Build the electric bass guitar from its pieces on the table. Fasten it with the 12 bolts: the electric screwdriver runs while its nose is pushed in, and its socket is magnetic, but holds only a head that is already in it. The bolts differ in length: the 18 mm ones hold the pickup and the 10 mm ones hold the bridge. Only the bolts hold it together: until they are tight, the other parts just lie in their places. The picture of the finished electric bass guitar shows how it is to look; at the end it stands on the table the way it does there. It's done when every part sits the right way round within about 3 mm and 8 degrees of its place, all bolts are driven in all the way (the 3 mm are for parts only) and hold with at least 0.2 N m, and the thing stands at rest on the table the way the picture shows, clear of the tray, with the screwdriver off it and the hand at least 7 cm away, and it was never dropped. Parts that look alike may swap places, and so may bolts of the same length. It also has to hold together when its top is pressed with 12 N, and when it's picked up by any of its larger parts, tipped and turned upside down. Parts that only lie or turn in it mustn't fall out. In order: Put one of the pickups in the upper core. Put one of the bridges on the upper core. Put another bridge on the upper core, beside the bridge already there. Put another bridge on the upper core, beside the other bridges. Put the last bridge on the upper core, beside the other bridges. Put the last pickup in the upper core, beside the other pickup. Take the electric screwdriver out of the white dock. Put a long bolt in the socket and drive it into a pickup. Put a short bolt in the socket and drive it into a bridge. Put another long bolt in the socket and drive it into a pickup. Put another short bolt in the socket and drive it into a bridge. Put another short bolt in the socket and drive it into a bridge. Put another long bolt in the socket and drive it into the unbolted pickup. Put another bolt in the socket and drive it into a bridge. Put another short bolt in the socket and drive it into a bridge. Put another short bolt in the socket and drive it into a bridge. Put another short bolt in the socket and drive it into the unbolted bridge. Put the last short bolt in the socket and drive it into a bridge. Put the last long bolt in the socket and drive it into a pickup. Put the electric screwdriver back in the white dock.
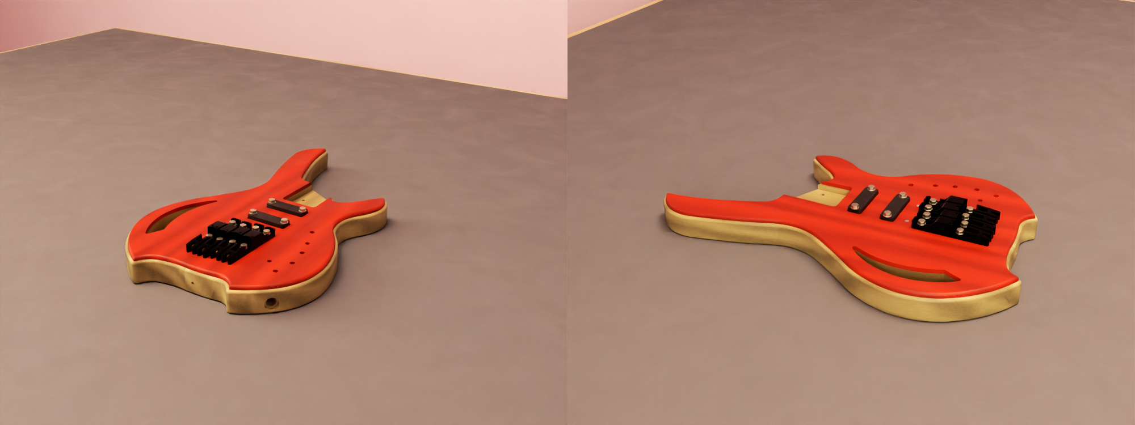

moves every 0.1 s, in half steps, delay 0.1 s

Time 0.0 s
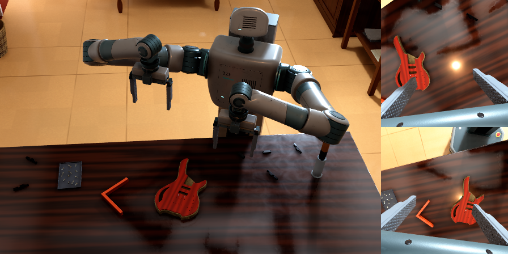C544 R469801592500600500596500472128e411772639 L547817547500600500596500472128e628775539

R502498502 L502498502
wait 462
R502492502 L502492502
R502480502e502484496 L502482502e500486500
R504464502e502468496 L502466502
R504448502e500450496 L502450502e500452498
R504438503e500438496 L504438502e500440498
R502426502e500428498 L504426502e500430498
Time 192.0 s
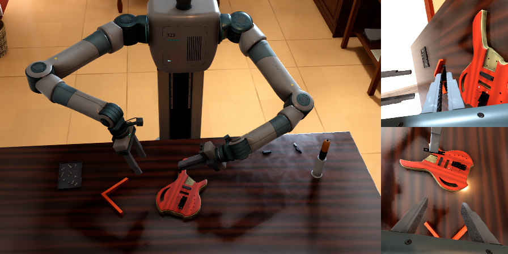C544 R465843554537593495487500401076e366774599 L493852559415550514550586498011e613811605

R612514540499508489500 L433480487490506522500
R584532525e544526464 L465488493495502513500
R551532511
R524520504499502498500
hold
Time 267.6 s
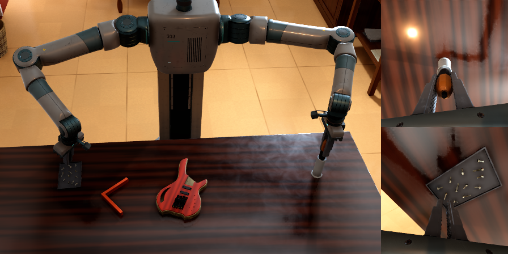C544 R375881588477595521439503421010e342784634 L648853581500600500492500600028e663769663

hold
R500510502
hold
hold
hold
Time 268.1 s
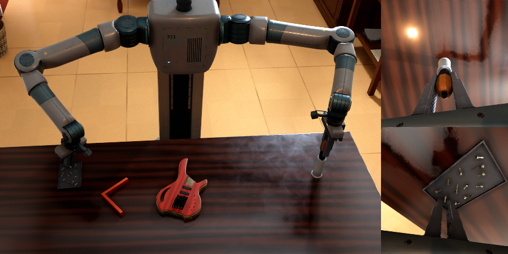C544 R375884588474594523434500425010e343785632 L648853581500600500492500600028e663769663

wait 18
R500500502
R498506501
R498510501
R498512501
R497510503
R497508503498502500500
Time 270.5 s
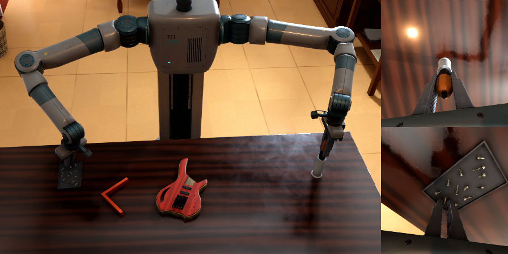C544 R375886588474594523434500425010e343786632 L648853581500600500492500600028e663769664

R498506501
hold
R498502500500500500500
R498502501500500500490
hold
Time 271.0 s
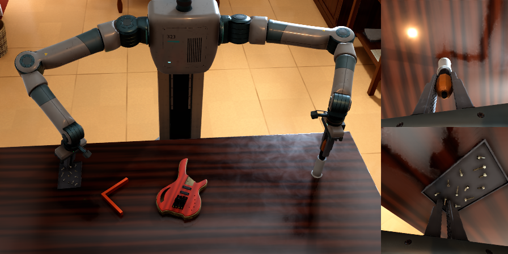C544 R375887588474594523434500425003e343786632 L648853581500600500492500600028e663769663

hold
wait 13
R504488499499498496500 L500480502
R514466495498496491500 L499454504
R541448485496492484500 L499416504
R574442475493488478500 L499386504
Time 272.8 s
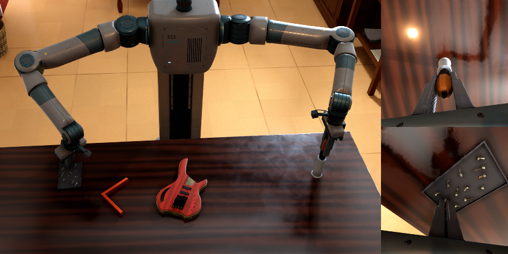C544 R376884588477595522435501424002e342784633 L648850581500600500492500600028e664768665

R604448462491484471500 L496368501500498500500
R623458452490482467500 L488364497501494502500
R633468447488482466500e522498454 L460386488503482505500
R636476443486482466500 L420420480504470509500e486466455
R636480441485482468500 L385456473505460512500
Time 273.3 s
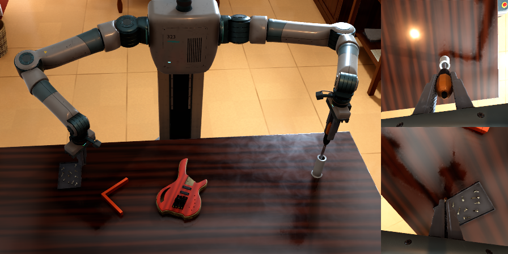C544 R399875579495599513445508417002e345783626 L644825580498600500486500599028e663763662

R634480443483482467500 L365480472507454514500
R635482445483482467500 L359494471509454515500
R636480449481482468500 L359502471509452515500
R638478450481482468500 L359504471509454515500e469484424
R639476448479482468500 L359506471511452515500
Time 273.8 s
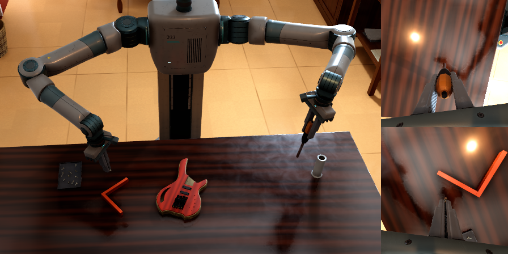C544 R427871567516599503459509409002e352786616 L617822574488599504456491589028e658759648

R633478445479482470500 L359508471513454516500
R629478446479482470500 L357506471513454516500e460488422
R615480450480484474500 L357506471513454516500
R597480458483488477500 L357504471513454514500
R567484471487492484500 L357504471515454514500
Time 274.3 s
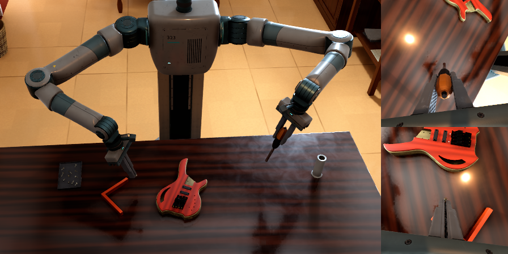C544 R454867555536593493472503404002e361791607 L587823567476597507431478568028e650756633

R536490486 L359506471517454513500e442492418
Re505498495 L359508471517454513500
L359508471517454513500
R500498502498500500500 L356506472519454513500
L357506471519456513500
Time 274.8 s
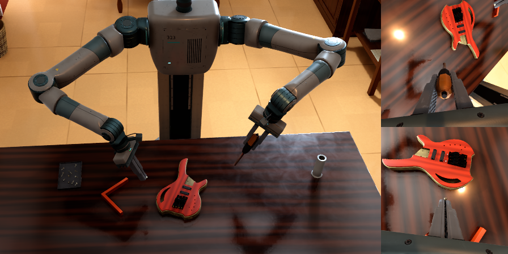C544 R461866553541591490475501403002e362791605 L558825561466593510415464539028e637754616

L357504471522456512500
L357502469522456512500
L360502467524456512500
L362504468524458512500e412510433
L364504468526458511500
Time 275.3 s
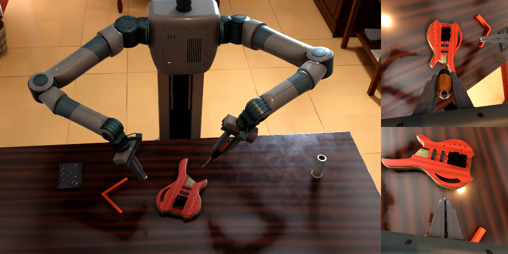C544 R461866552541591489475500403002e362791605 L529826554455588513411454504028e621756601

L363506470526460511500
L363506470527460509500
L363510470526460511500
L375514473527462509500
L391518481525466508500
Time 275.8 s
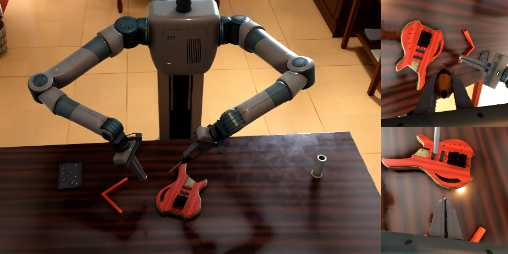C544 R461866552541590489475500403002e362791605 L500828547445582516418451469028e601759589

L420520490517476506500
L451520498
L477516502
L491510504
L497504503
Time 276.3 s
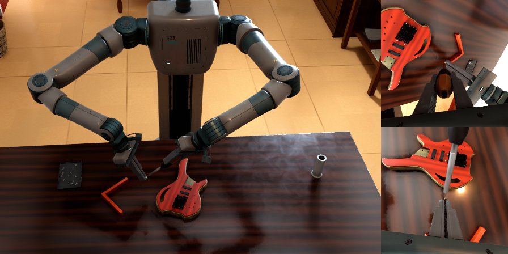C544 R461866552541590489475500403002e362791605 L486833545440579516425453454028e593763586

L499502504
hold
hold
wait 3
L501498502
hold
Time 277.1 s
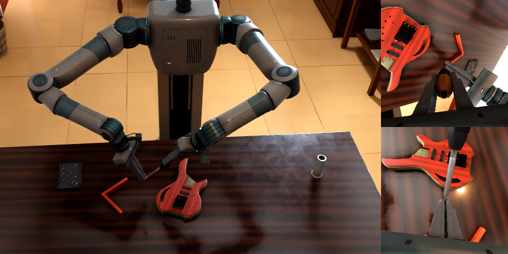C544 R461866552541590489475500403002e362791605 L486834546440579516425452454028e593763586

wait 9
L499498504
L495502505
L490506506
hold
L495504503
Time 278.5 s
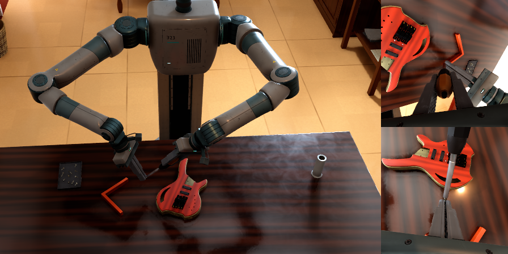C544 R461866552541590489475500403002e362791605 L484835546440579516425452454028e592764585

L498502501
hold
L499500504
hold
hold
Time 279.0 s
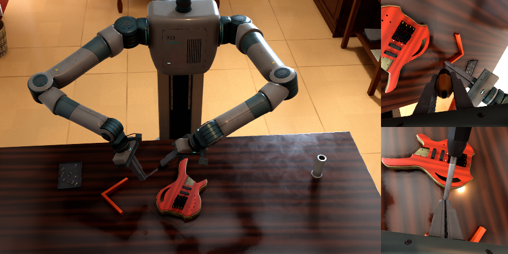C544 R460866552541591489474500403002e362791605 L484836546440579516425452454028e591764585

R503494503
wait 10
L501498502
L501498502498504501500
L501498502489514503500
L501498504480528507500
L501498504467544510500
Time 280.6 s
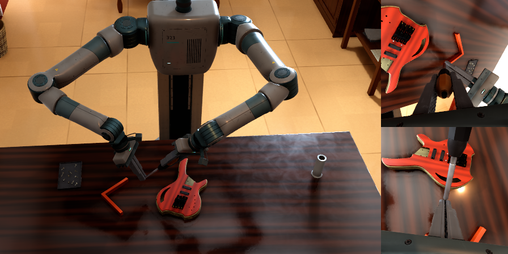C544 R461866553541591489474500403002e362791605 L484835546440579517423450459028e591765585

L501498504460556513500
L500498502453562513500
L500500502453564513500e497528497
L501500504451564515500
L501498502453564515500
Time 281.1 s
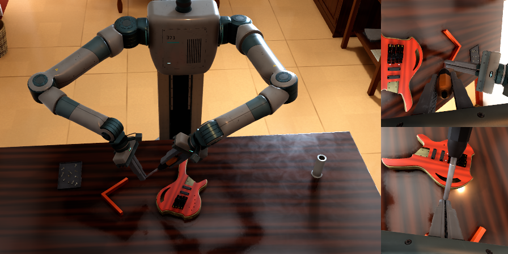C544 R461866553541591489475500403002e362790605 L484836546441579517421439509028e592770585

L503500505451564515500
L501496502453564513500
L501496502451564515500
L501496502460556513500
L501496502478532507500
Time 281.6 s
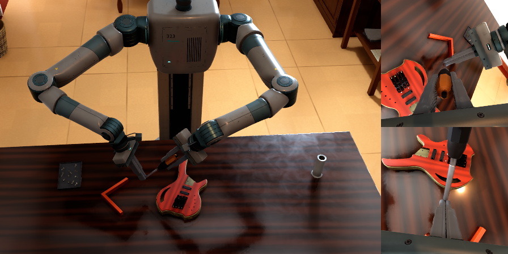C544 R461866553541590489475500403000e362790605 L484836546441579516444445562027e593775585

L501496502498506501500
L499496504508492500500
L499496504509490498500
L499496504506492500500
hold
